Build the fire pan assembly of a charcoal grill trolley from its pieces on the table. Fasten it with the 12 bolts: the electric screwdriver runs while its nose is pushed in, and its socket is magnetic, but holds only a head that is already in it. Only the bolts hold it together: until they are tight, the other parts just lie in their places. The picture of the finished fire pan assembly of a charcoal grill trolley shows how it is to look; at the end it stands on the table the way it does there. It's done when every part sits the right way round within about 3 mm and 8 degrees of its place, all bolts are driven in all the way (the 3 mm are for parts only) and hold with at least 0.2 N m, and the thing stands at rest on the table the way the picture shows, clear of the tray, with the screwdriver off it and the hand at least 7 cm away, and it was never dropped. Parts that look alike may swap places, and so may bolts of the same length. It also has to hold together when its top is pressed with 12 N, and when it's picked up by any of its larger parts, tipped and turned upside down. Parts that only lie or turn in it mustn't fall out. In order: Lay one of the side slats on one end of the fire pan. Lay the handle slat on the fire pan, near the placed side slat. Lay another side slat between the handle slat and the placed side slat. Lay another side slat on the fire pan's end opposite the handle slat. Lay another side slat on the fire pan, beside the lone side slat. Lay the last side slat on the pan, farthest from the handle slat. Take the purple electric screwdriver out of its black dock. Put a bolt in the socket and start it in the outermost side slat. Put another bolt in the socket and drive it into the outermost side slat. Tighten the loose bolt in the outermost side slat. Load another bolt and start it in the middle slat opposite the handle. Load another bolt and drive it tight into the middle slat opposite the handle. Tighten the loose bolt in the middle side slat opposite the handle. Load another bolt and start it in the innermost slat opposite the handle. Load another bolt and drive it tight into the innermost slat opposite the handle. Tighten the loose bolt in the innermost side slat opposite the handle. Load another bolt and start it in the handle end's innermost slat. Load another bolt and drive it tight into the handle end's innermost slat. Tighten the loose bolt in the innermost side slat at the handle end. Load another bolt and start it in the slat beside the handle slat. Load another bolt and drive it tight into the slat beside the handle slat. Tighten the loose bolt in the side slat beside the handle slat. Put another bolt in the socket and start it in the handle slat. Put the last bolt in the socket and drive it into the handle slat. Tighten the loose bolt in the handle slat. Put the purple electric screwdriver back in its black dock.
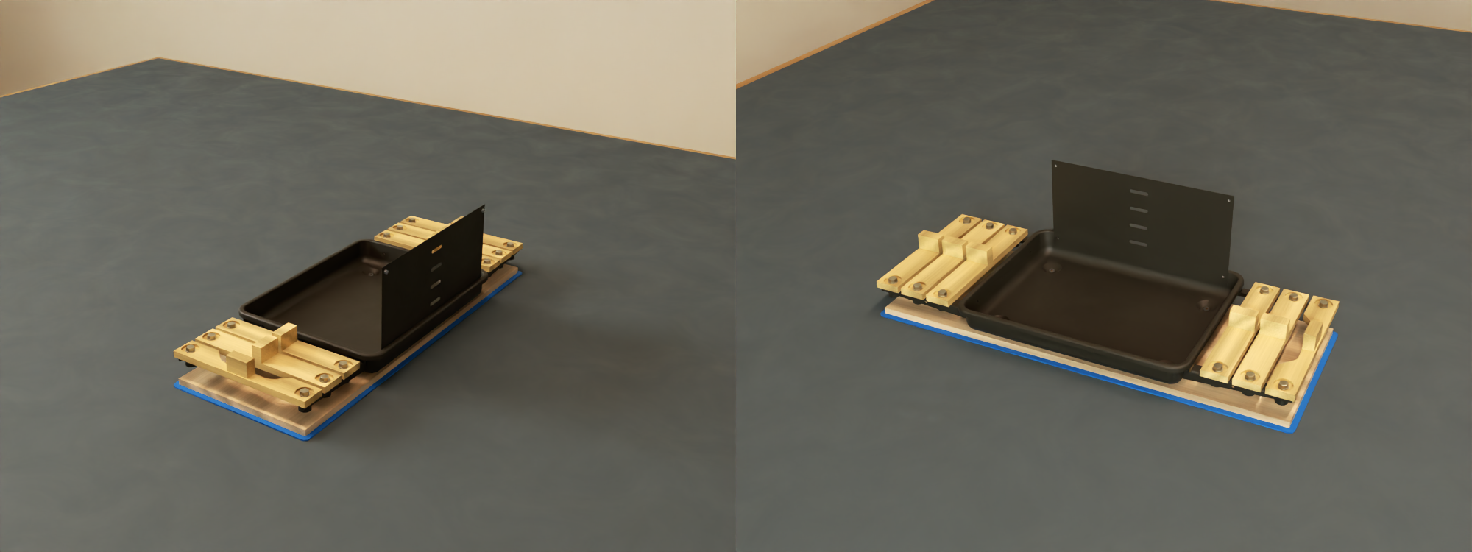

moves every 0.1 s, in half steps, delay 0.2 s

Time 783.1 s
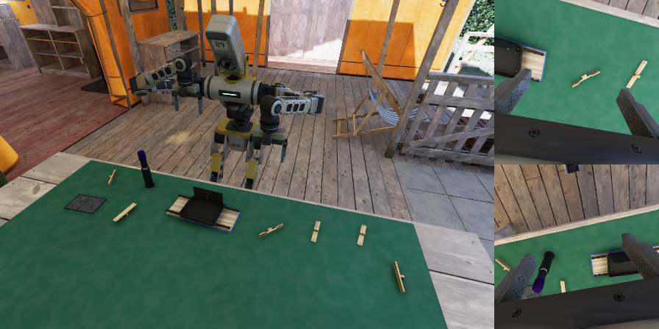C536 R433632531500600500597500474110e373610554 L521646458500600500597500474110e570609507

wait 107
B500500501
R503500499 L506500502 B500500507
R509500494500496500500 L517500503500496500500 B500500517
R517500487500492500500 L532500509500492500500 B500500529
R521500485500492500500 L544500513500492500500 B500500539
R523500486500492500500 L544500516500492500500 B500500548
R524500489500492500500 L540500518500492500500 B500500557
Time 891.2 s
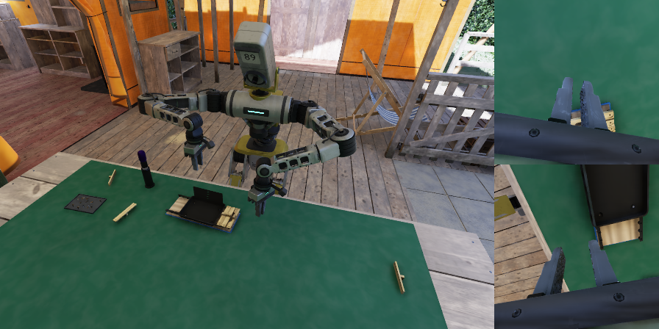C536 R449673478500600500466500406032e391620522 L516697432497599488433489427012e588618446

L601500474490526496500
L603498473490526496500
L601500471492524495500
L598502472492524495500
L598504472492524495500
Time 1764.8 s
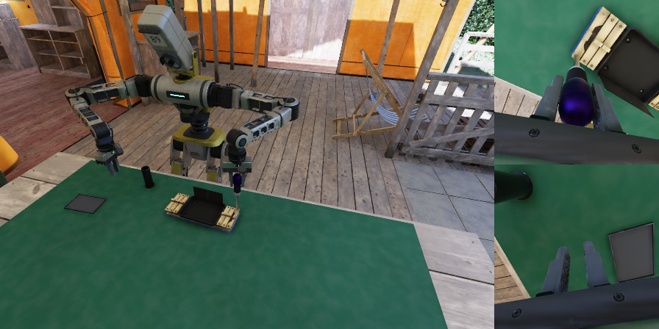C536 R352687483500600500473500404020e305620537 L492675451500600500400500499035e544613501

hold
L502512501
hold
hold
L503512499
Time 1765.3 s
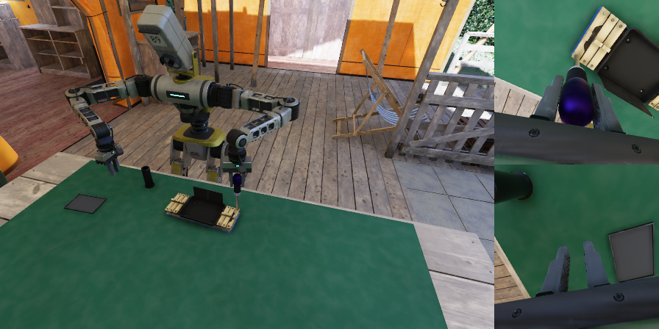C536 R352687483500600500473500404020e305620537 L492676451500600499400500499035e544613501

hold
hold
hold
hold
hold
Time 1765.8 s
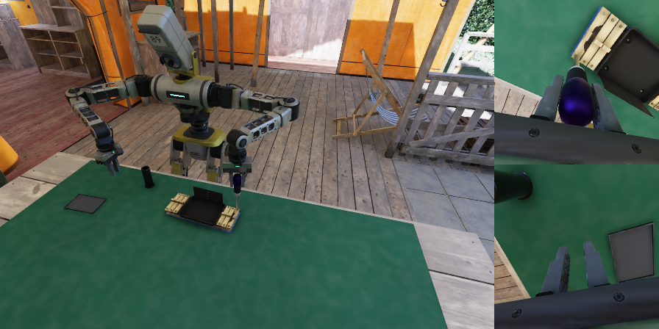C536 R352687483500600500473500404020e305620537 L493676451500600500400500499035e544613501

hold
hold
hold
L502508501
L503502499
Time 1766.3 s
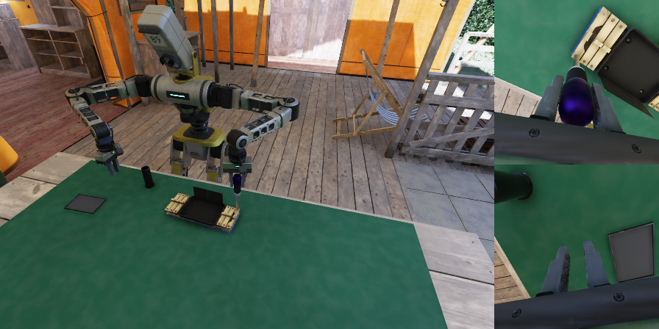C536 R352687483500600500473500404020e305620537 L493676451500600500400500498035e544613501

L501498498
L503498499500494500500
L502498501498490499500
L502496501498492499500
L500492500
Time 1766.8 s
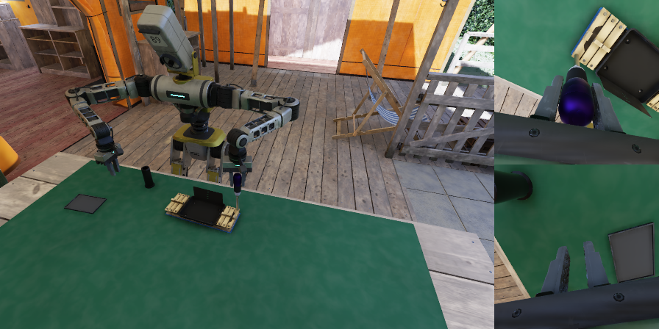C536 R352688483500600500473500404020e305620537 L493675451500600500400500496035e544613501

L500488500
L500488500
L500494500
hold
hold
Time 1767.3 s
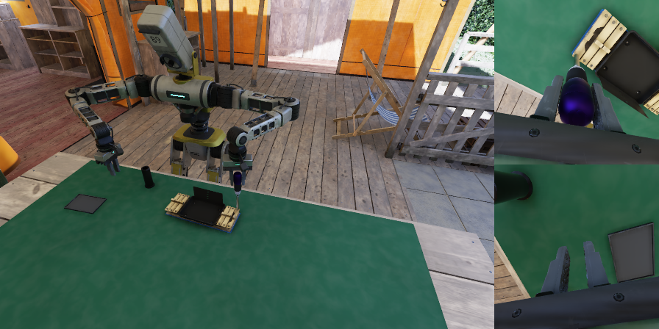C536 R352687483500600500473500404020e305620537 L493673451500600499400500494035e545613501

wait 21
L500496500
L500486500
L499474497
L496464488
L489462472
L481470448e471474456
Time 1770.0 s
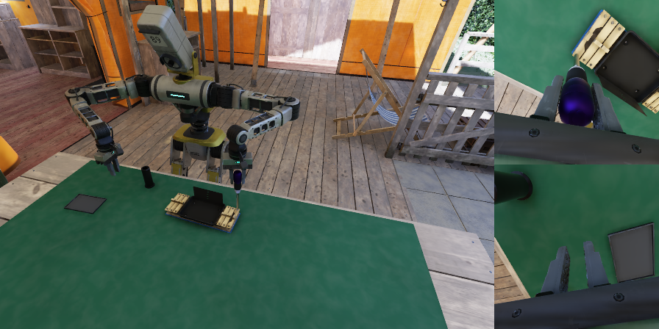C536 R352687483500600500473500404020e305620537 L493671451500600499400500494035e545613501

L474482429
L470496420
L472512425
L480524445
L490530468
